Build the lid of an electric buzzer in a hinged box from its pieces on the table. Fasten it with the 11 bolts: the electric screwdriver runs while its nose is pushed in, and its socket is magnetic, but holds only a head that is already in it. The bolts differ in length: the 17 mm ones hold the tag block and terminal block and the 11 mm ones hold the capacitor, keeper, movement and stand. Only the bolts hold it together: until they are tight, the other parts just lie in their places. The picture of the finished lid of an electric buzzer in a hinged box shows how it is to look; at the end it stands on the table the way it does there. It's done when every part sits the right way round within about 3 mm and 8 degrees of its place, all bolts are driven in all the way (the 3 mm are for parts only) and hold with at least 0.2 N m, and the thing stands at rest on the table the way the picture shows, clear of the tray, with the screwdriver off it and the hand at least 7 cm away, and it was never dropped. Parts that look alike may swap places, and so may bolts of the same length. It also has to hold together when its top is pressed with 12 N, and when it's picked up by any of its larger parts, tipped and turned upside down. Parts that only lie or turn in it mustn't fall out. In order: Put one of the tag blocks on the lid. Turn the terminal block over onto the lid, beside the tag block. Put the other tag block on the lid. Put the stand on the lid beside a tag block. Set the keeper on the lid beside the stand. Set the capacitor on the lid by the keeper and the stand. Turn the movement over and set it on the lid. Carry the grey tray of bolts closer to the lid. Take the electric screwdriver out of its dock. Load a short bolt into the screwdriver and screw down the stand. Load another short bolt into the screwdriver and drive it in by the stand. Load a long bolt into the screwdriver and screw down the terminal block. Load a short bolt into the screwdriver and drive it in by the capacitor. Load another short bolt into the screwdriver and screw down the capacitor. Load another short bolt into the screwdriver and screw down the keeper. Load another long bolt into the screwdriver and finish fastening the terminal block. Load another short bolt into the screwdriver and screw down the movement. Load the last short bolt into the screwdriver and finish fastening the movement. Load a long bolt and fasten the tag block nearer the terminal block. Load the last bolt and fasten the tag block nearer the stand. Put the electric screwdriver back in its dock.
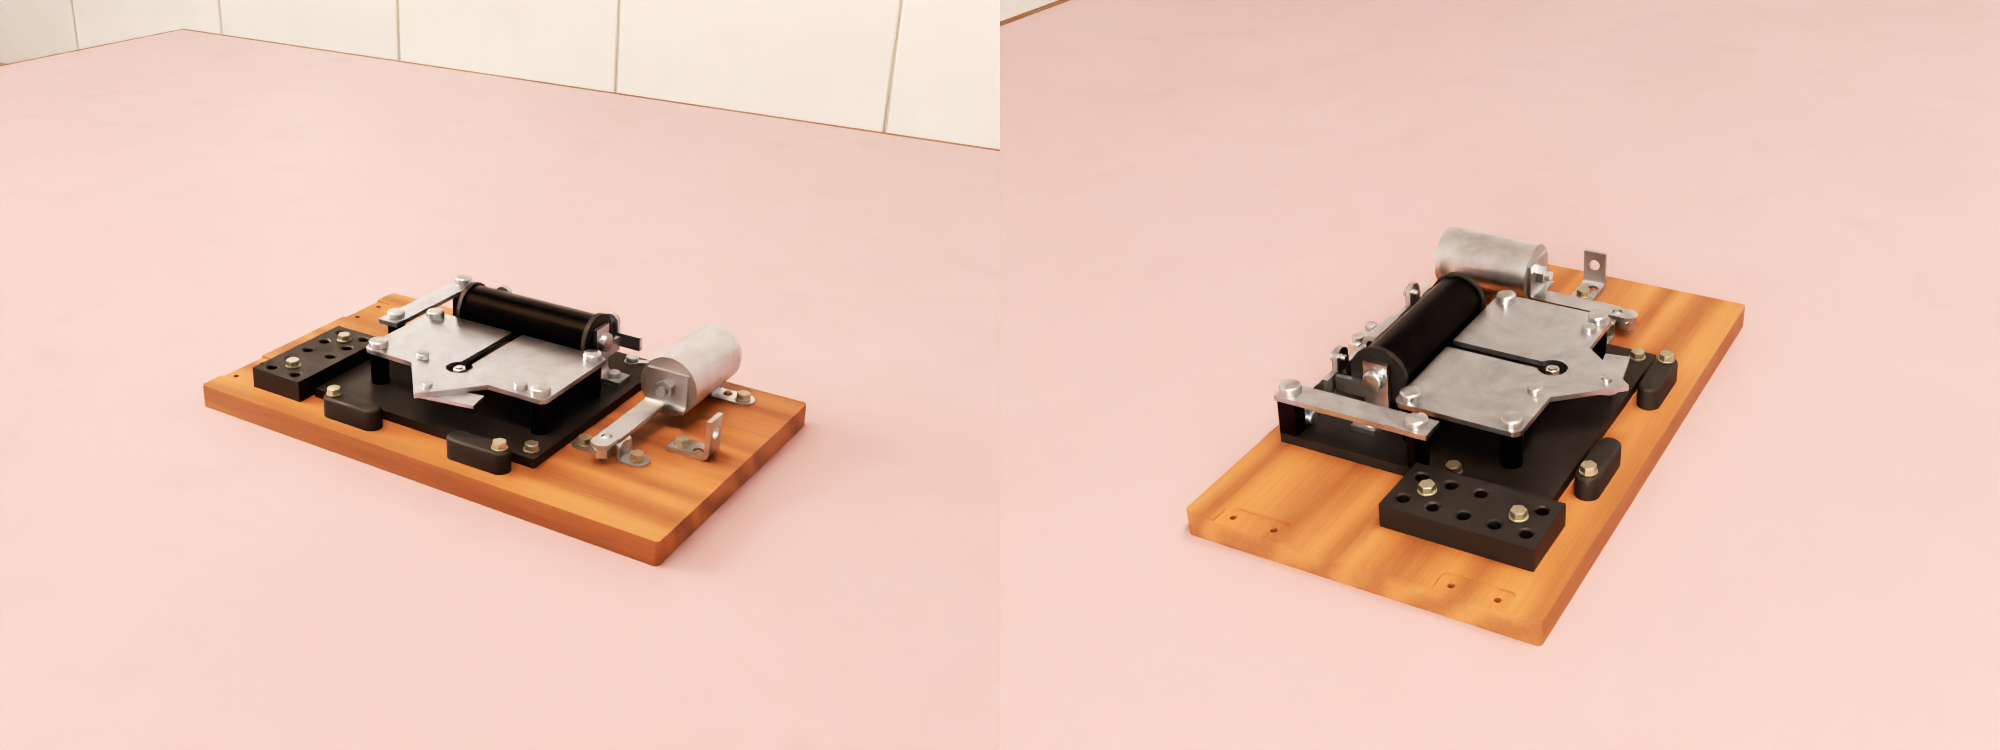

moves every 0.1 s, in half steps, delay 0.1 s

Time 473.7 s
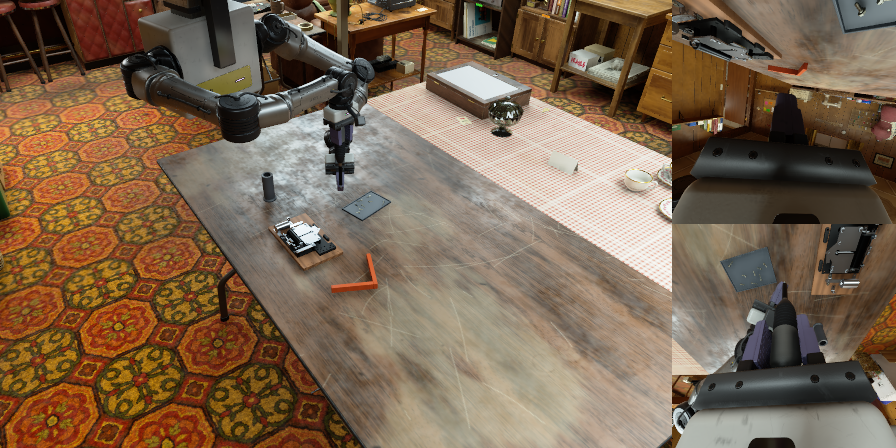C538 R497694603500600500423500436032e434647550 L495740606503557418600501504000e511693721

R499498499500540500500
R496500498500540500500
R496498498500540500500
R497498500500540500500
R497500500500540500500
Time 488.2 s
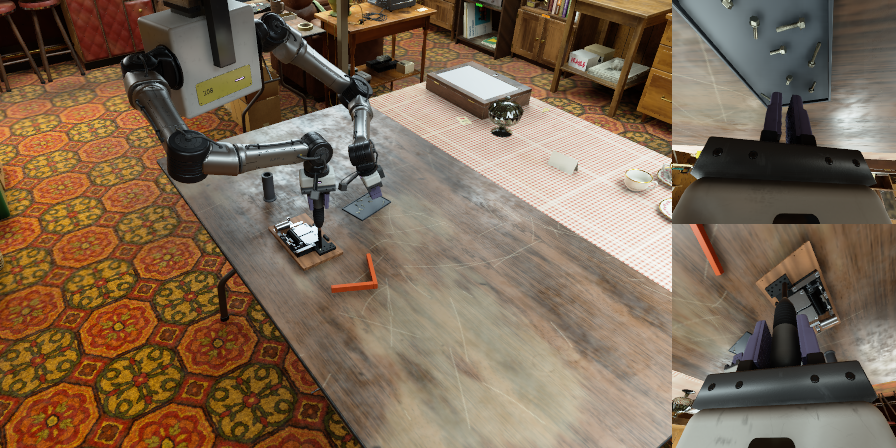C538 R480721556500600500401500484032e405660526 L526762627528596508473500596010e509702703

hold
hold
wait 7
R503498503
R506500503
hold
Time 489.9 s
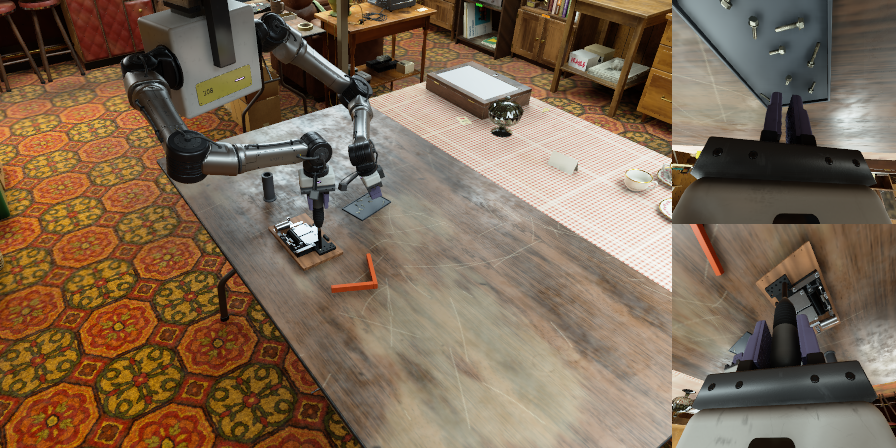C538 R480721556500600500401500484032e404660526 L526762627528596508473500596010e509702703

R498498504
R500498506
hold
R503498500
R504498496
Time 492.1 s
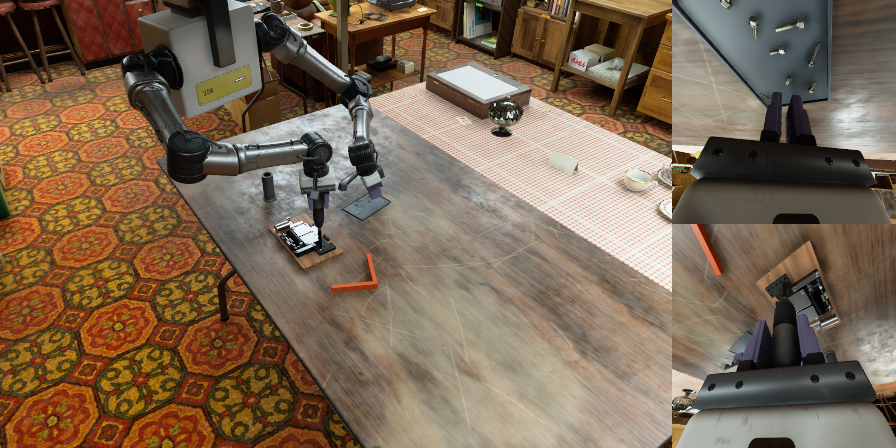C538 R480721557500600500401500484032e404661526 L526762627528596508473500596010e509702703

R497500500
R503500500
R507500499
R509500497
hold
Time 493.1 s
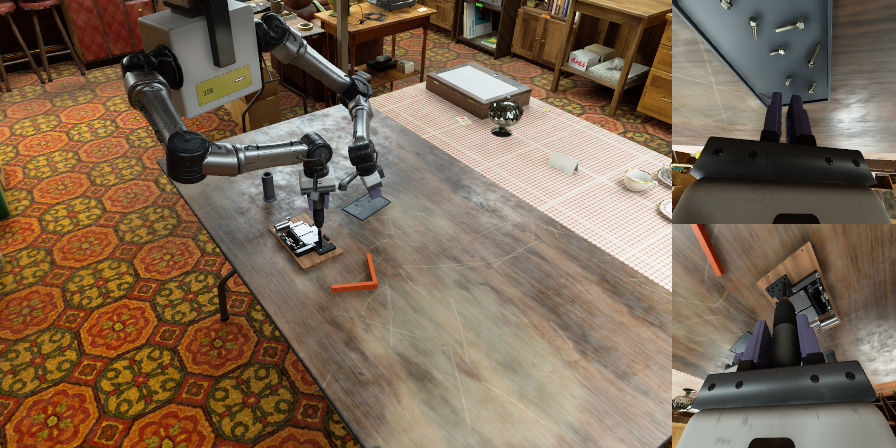C538 R480721556500600500401500484032e404661526 L526762627528596508473500596010e509702703

R500500508
R501500510
hold
R500500500
R499502496
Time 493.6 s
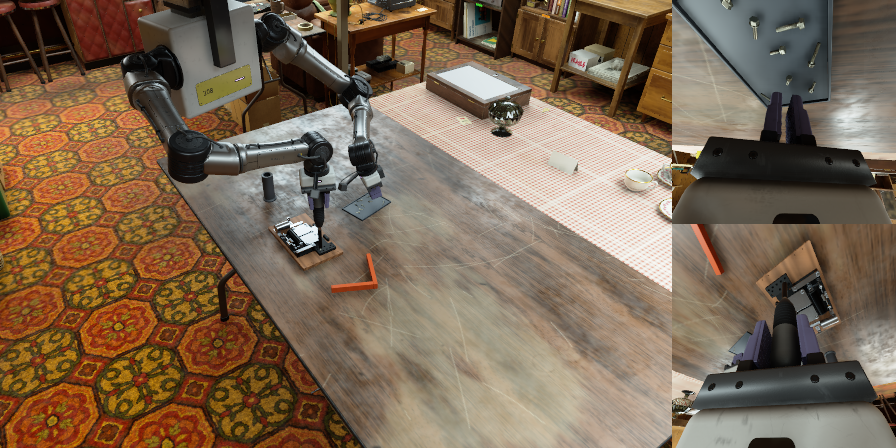C538 R480721557500600499401500484032e405661527 L526762627528596508473500596010e509702703

hold
hold
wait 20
R500504500
R500514500
R500518500
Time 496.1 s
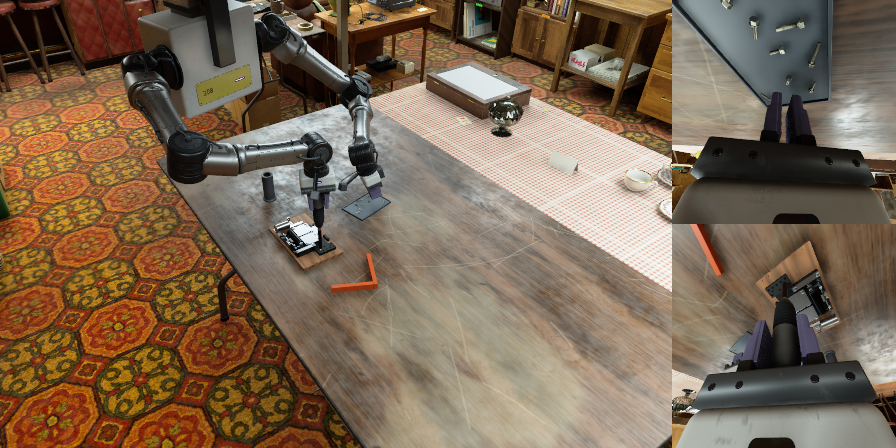C538 R480721556500600500401500484032e404661526 L526762627528596508473500596010e509702703

hold
hold
hold
hold
hold
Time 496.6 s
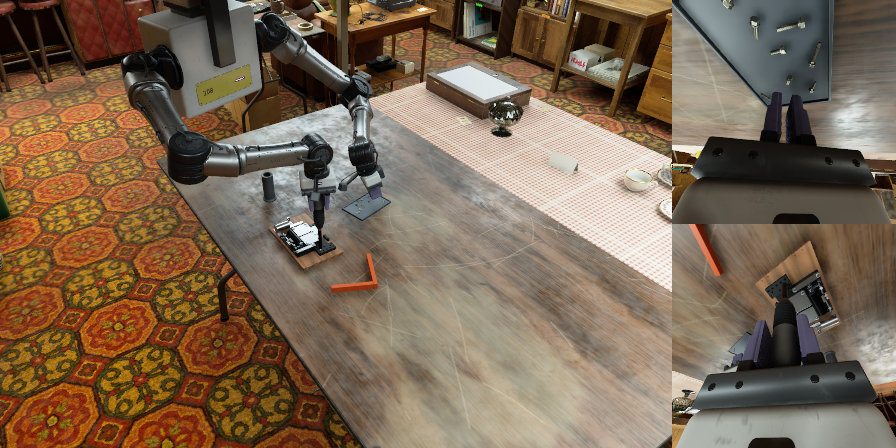C538 R480722556500600500401500484032e405661527 L526762626528596508473500596010e509702703

R499512501 L499506501
L499516501
R499512501 L499522501
L499520501
L499516501
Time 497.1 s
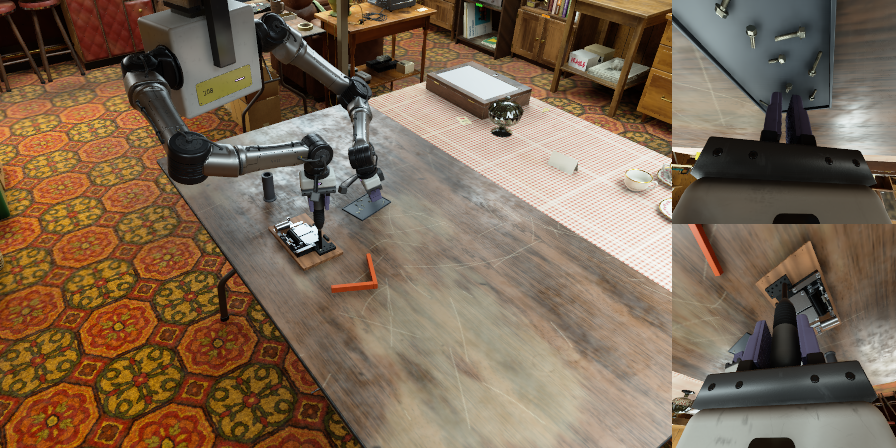C538 R480722556500600500401500484032e405661527 L526765626528596508473500596010e508703703

R499512501 L499510501
hold
R499512501 L500504500500500500490
R499514501
hold
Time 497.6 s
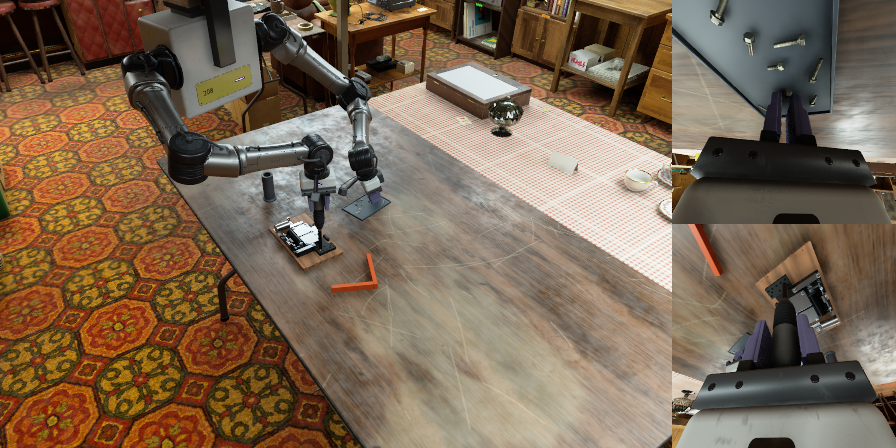C538 R480722556500600500401500484032e405662527 L526766626528596508473500596010e507704703

hold
hold
hold
hold
hold
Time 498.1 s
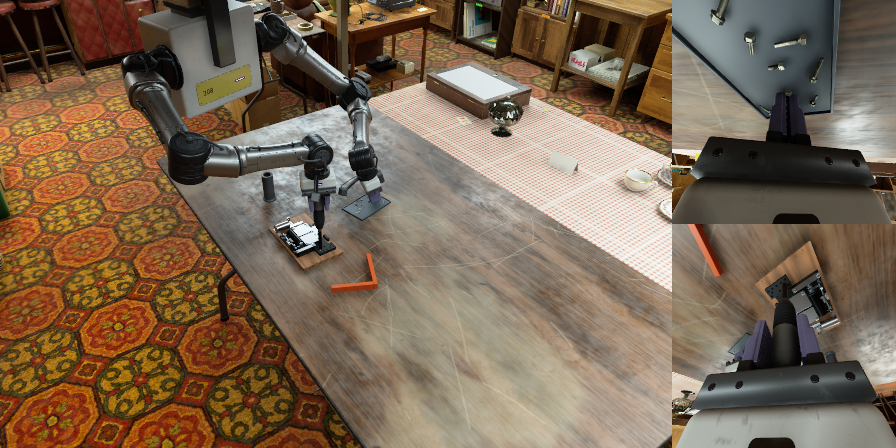C538 R480722556500600500401500484032e405662527 L526766626528596508473500596002e507704703

hold
hold
R497512500
hold
R499512501 L499498501
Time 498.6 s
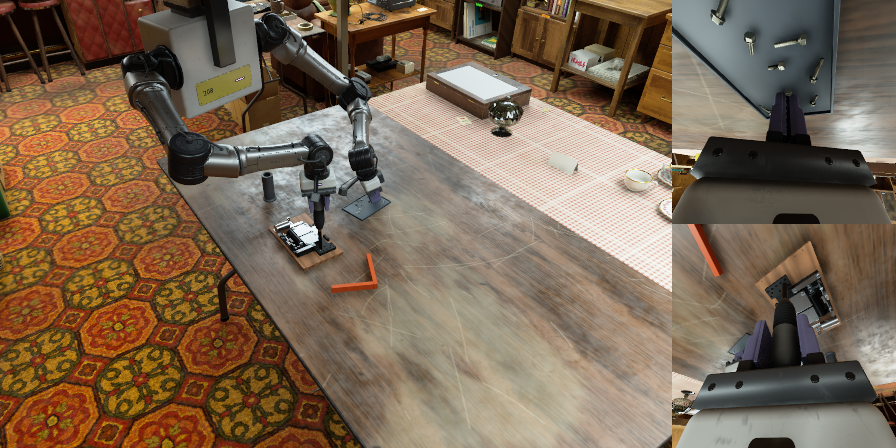C538 R480723556500600500401500484032e405662527 L526766626528596507473500596002e507704703

R499512501 L499478501
R499514501 L497454500500500503500
L488442490492502518500
L475448479485504533500
L461468470480506546500
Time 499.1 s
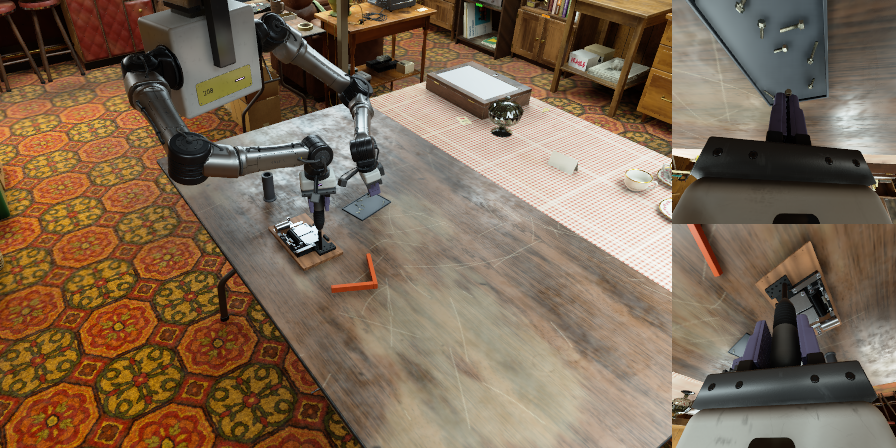C538 R480723556500600500401500484032e405662527 L524757625520598504474502596002e509701704

L456486465479506553500
L454494463476506556500e496506496
L454494463474506557500
L456492465474506557500
L456490465474506557500
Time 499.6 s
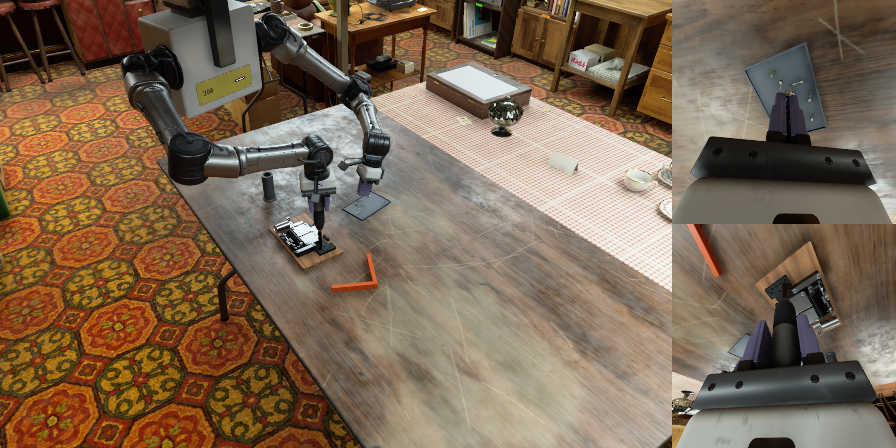C538 R480723556500600500401500484032e405662527 L513753616472595484476510597002e509702704

L456488465473506556500
R499512501 L457488466473506556500
L457488466474504554500
R499514501 L459488468474504552500
L467490473477504543500
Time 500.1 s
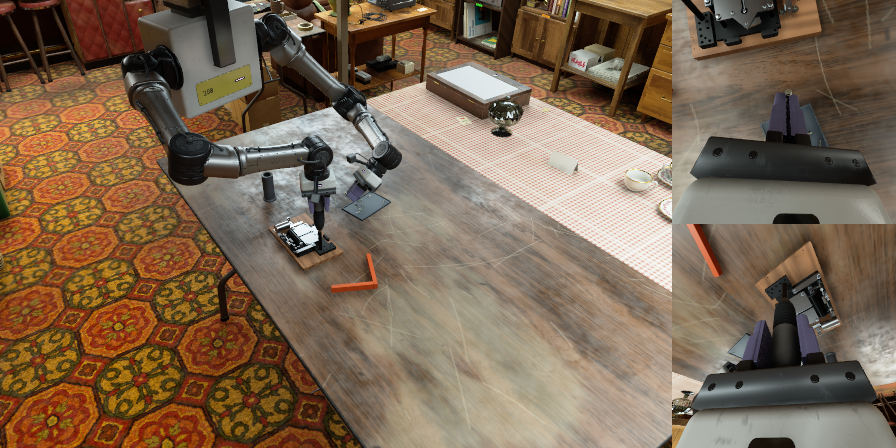C538 R480723556500600500401500484032e405662527 L501750606430563467473520594002e503709698

L478492482483502532500
L489496491
L496500498497500506500
hold
hold
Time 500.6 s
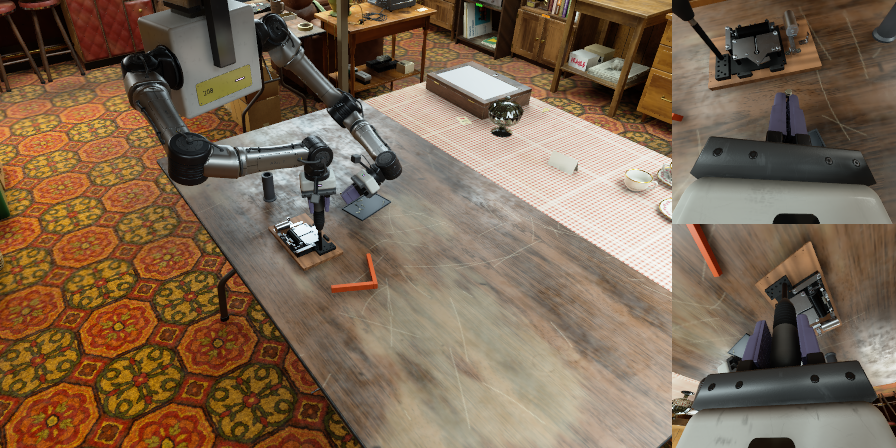C538 R480723556500600500401500484032e405662527 L497749603419545462470525592002e499713693

hold
R499514501
hold
hold
hold
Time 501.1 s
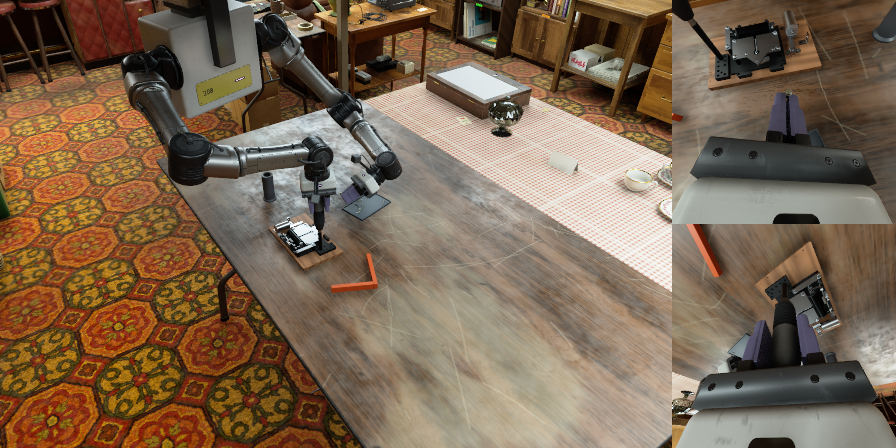C538 R480723556500600500401500484032e405662527 L497749603419545462470525592002e499713693

hold
hold
hold
Re494522503
hold
L499500501
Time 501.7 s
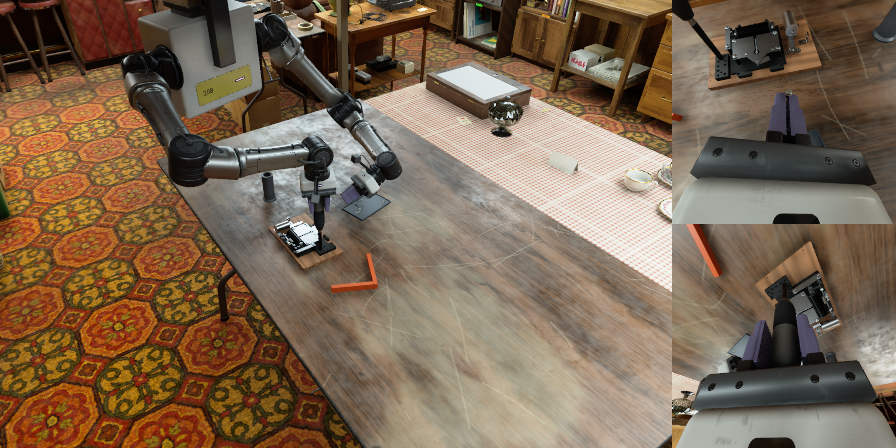C538 R480723556500600500401500484032e405663527 L497749603419545462470525592002e499713693

R497512500
hold
R499508501500498500500
R500502503500494500500
R500492503500492500500
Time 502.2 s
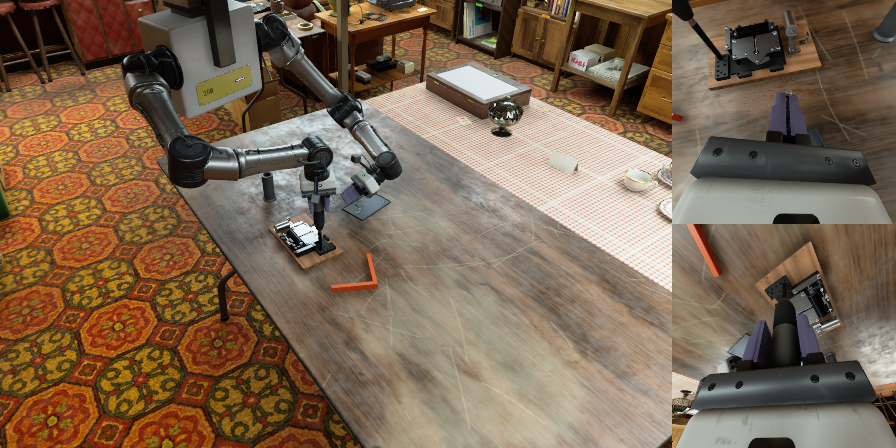C538 R480723556500600500401500483032e404664527 L497749603419545462470525592002e499713693

R499482501
R499482501 L500500500
hold
hold
hold
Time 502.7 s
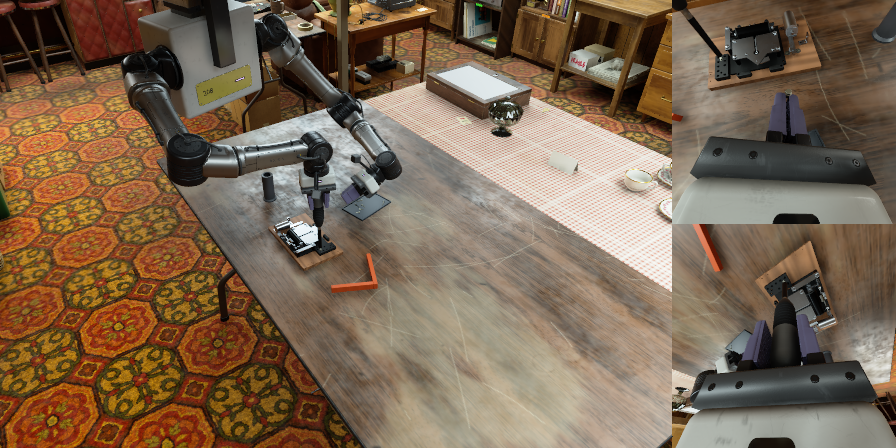C538 R480720557500600500402500480032e404663527 L497749603419545462470524592002e499713693

hold
hold
hold
hold
hold
hold
R500496500
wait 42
Le520482503
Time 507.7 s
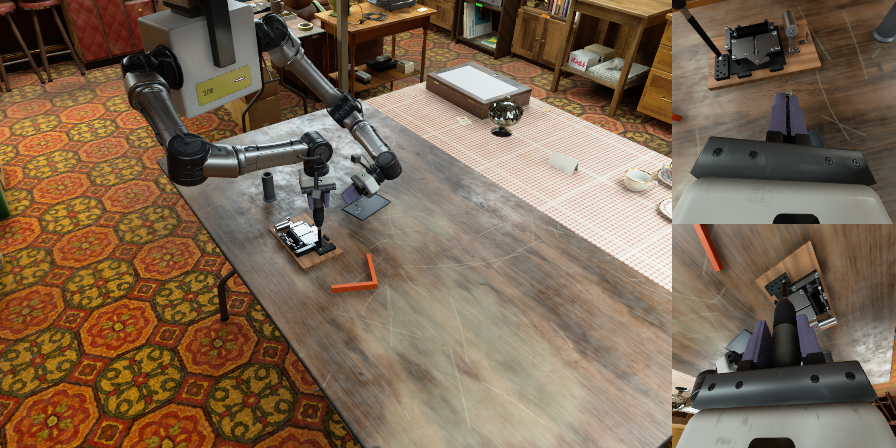C538 R480720557500600500402500480032e404663526 L497749603419545462470524592002e499713693

Le535466508
Le539460507
Le537462504
Le537460501
Le537460498
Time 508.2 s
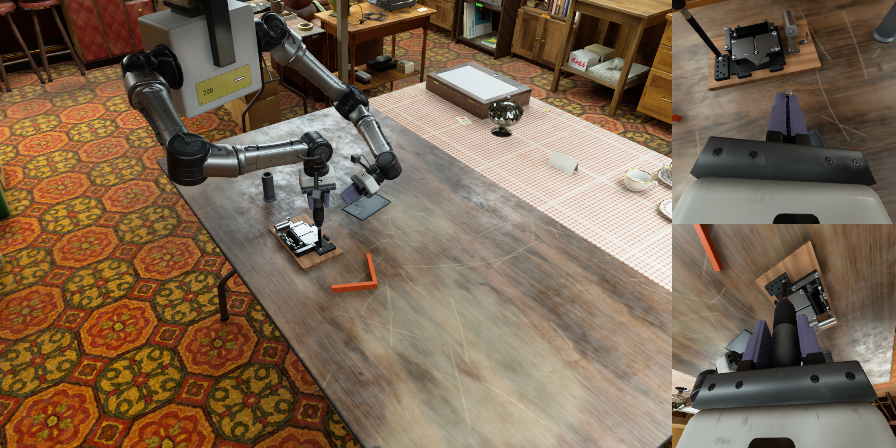C538 R480720557500600500402500480032e404662527 L497749603419545462470524592002e506706694

Le534460495
Le530462494
Le529460492
Le527460488
Le523466489
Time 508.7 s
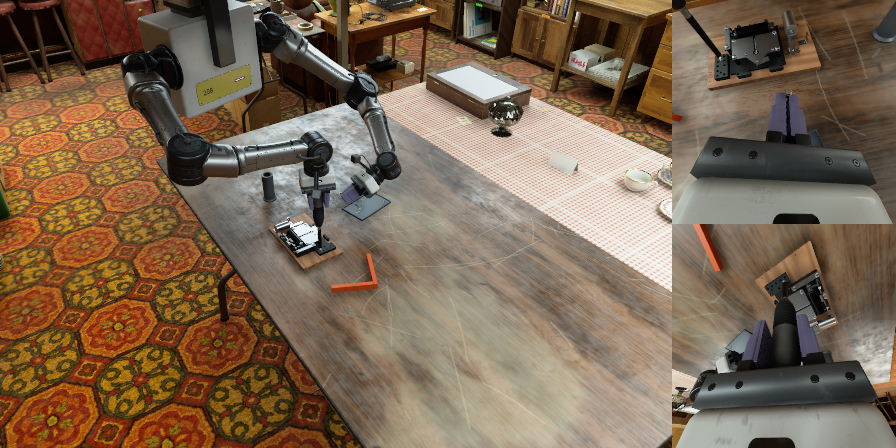C538 R480720557500600500402500480032e404662527 L497749603419545462470524592002e514695693

hold
hold
R500498500
hold
hold
hold
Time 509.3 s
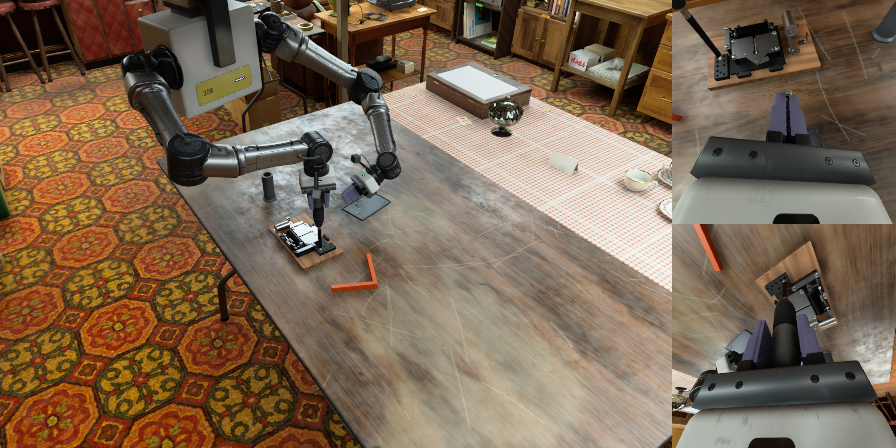C538 R480720557500600500402500480032e404663527 L497749603419545462470524592002e517691692

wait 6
R500492500
R500472500
R501450499
R501430499
R501418501
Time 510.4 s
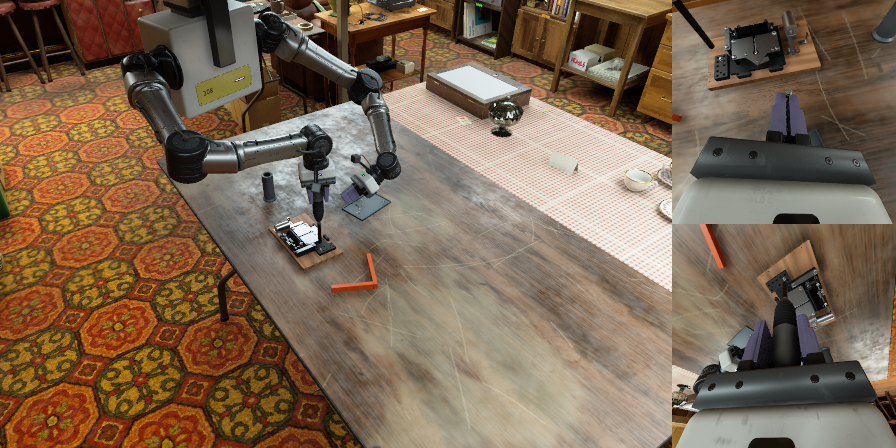C538 R480713557500600500402500480032e404660526 L497749603419545462470524592002e517691692

R501412507e503452494
R506420521
R518448549
R529478577
R532494596
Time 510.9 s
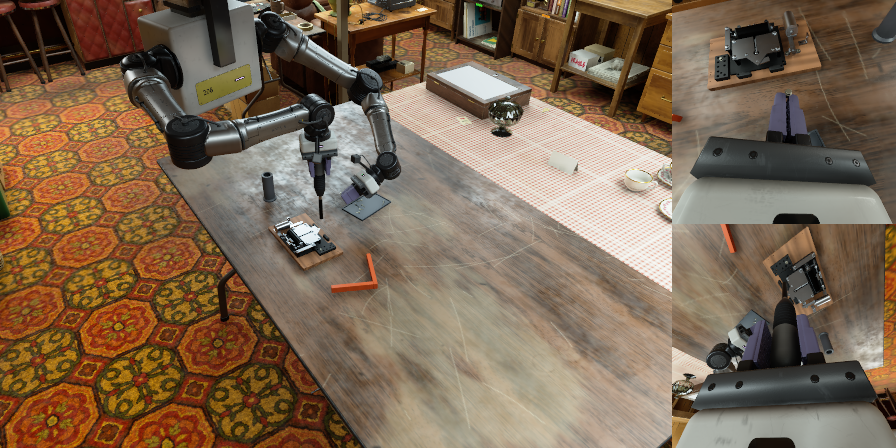C538 R482696564500600500402500480032e407650526 L497749603419545462470524592002e517691692

R534498597e561498544
R534500594501500499500
R534500594
R532498593
R531500589
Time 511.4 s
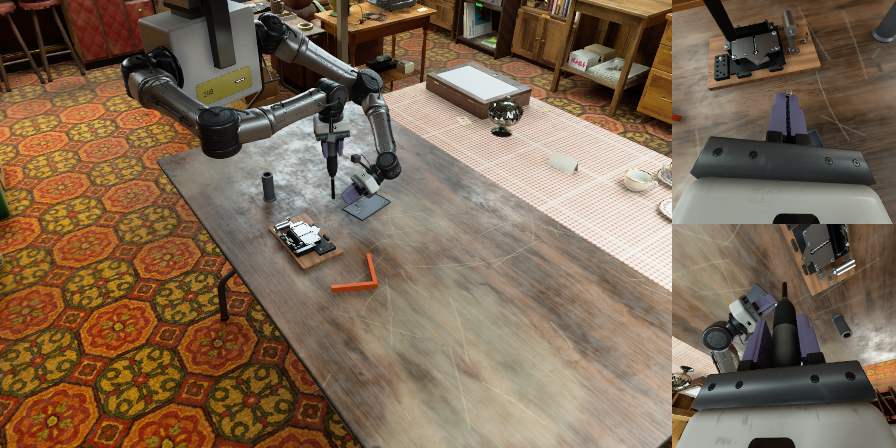C538 R491696589500600500402500480032e423651538 L497749603419545462470524592002e517692692

R525504567
R517510547
R509516524
R504514510
R501508501
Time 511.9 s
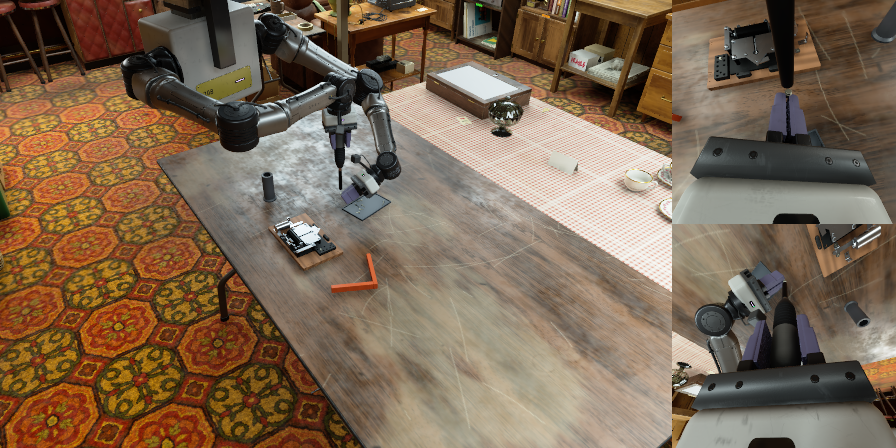C538 R496699602500600501402500480032e432653549 L497749603419545462470524592002e517692692

hold
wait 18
R500502497
R499506496
R499508496
R499508499
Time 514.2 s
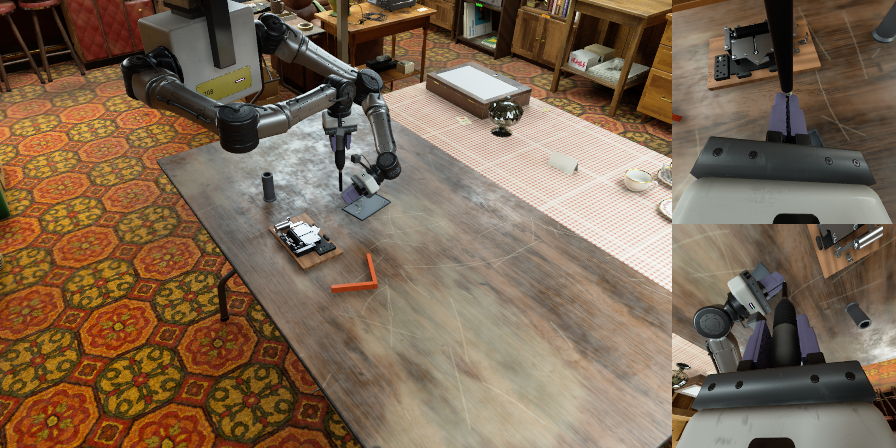C538 R496700602500600500402500480032e432654549 L497749603419545462470524592002e517692692

R500506500
R500504503
R500502503
R498500504
R498500504 L500498500
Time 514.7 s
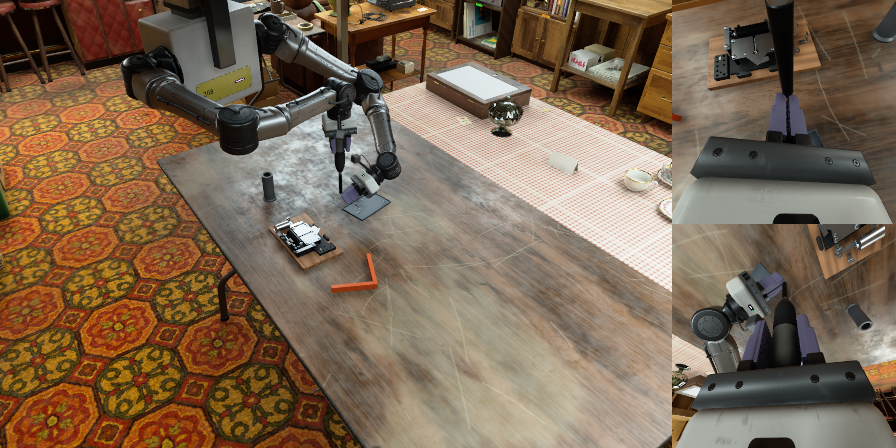C538 R496702602501600501402501480032e432655549 L497749603419545462470524592002e517692692

R498500504e503492503 L500498500504500502500
L500498503518500505500
L501498504529500508500
R500502500 L500500506532500511500
L500498506528500509500
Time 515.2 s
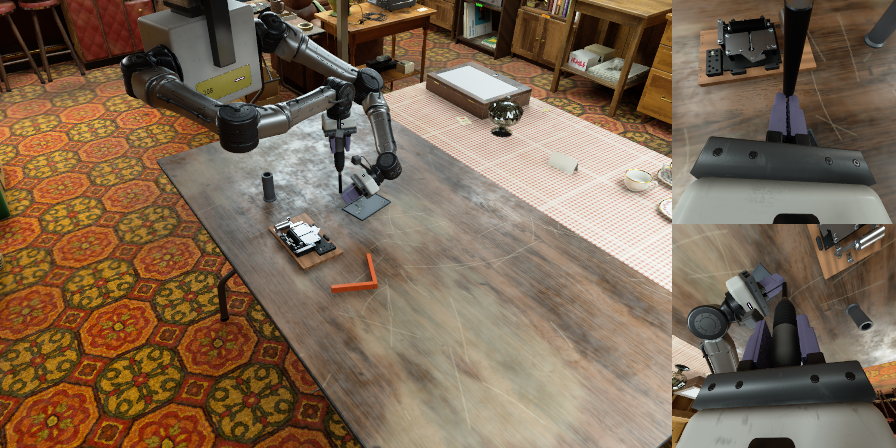C538 R495702603501600500402501480032e432654549 L497749604418547468470513595002e518690690

L500498503517500506500
hold
hold
hold
hold
